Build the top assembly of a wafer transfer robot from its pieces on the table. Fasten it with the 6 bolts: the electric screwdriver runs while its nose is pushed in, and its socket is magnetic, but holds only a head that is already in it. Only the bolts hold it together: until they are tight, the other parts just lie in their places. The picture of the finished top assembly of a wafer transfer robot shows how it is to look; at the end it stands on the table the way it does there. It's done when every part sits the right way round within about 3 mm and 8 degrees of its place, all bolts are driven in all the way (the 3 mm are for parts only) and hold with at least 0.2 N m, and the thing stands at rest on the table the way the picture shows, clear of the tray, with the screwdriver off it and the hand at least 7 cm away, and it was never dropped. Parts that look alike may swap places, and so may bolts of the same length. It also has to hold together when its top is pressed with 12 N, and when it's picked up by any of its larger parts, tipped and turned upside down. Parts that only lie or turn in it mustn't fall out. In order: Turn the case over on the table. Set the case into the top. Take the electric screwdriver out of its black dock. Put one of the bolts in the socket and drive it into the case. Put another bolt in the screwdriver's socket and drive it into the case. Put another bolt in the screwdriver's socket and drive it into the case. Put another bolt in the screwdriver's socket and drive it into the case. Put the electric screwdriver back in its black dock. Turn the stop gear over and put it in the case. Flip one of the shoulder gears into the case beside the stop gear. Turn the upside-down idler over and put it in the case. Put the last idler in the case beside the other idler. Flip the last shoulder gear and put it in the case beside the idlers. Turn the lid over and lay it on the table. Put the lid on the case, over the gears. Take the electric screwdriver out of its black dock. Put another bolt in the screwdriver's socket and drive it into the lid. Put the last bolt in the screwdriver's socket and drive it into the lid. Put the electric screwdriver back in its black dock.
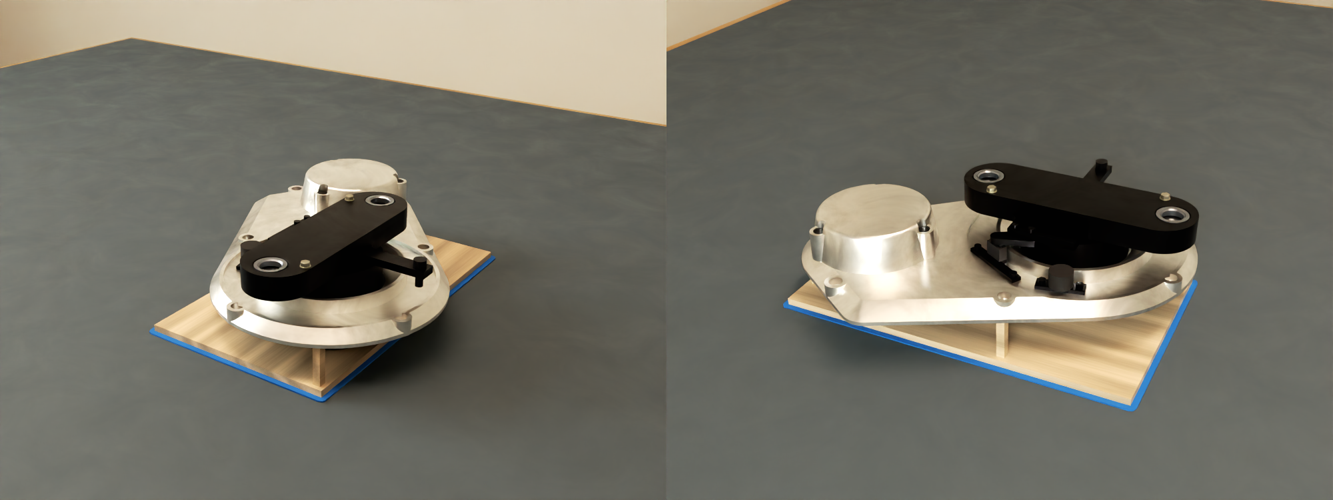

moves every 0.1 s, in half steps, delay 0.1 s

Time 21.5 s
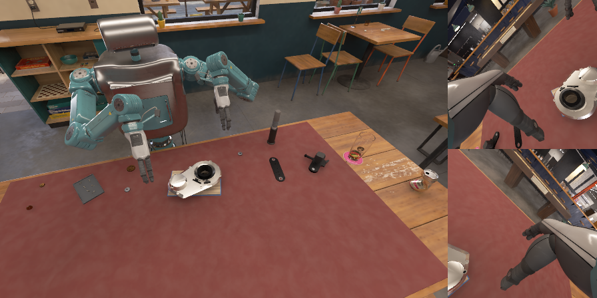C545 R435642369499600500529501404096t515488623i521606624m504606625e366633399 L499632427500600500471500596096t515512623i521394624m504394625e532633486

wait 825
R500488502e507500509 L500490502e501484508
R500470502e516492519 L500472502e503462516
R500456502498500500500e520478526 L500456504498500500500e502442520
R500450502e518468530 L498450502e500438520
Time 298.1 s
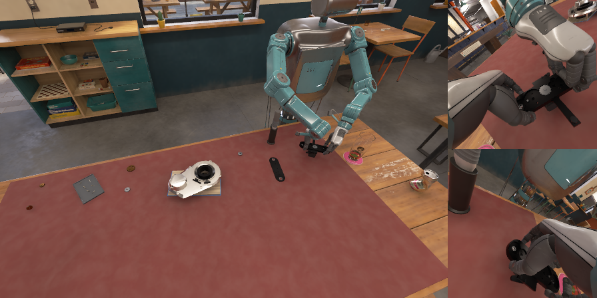C545 R613696454499600500533500594027t515518624i515575625m506544569e562616470 L637696445476597508533500595027t515482624i515424625m506456569e703647520

Rm500500497 Lm500500497
Rt501518496m500500497 Lm500500497
Rm500500497 Lm500500497
hold
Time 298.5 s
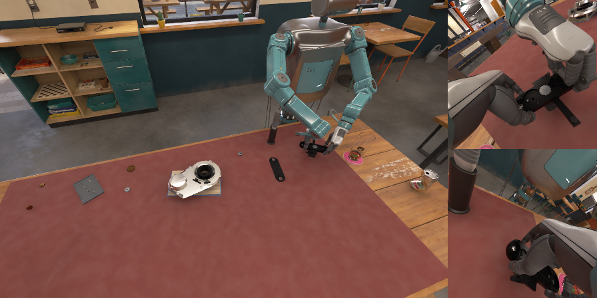C545 R613696454499600500533500594027t515518624i516575625m506544566e562616470 L637696445476597508533500594026t515482624i515425625m506456566e703647520

Ri502482496m500501498 Lm500499498
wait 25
Lt501479495
hold
hold
hold
hold
hold
hold
hold
hold
hold
Lt502479496
hold
hold
hold
hold
hold
hold
hold
hold
hold
hold
hold
hold
L498500498e511486489
Re500494496 Le520470478
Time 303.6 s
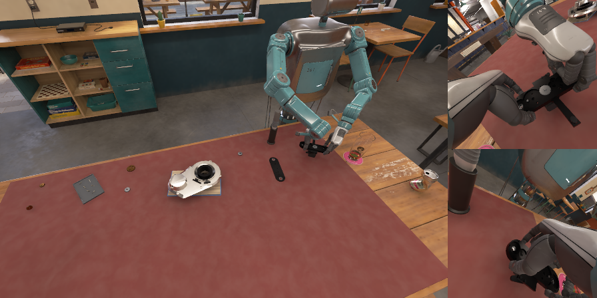C545 R613696454499600500533500594027t515518624i516575625m506545563e562616470 L637696445476597508533500594027t515482624i515425625m506455563e703647520

Le522462476
Le518460477
Le514458477
Le512456477
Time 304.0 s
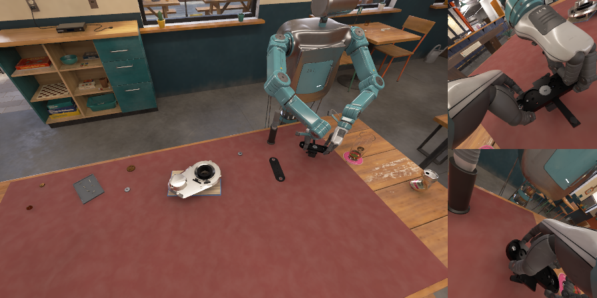C545 R613696454499600500533500594027t516518624i516575625m506545563e562615470 L637696445476597508533500594027t515482624i515425625m506455563e707640516

L500500500e508466483
hold
L500500500
hold
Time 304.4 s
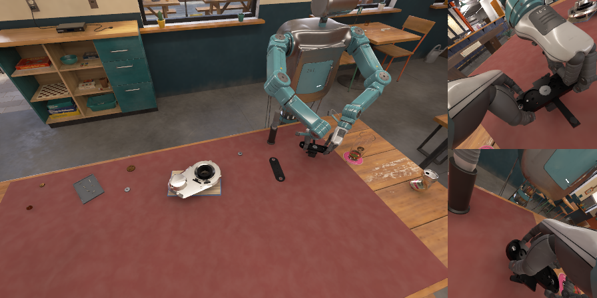C545 R613696454499600500533500594027t516518624i516575625m506545563e562615470 L637696445476597508533500594027t514482624i515425625m506455563e709633512

hold
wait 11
R500496500 L500494500
R500484500 L500484500
R500470498500496500500 L500470500500496500500
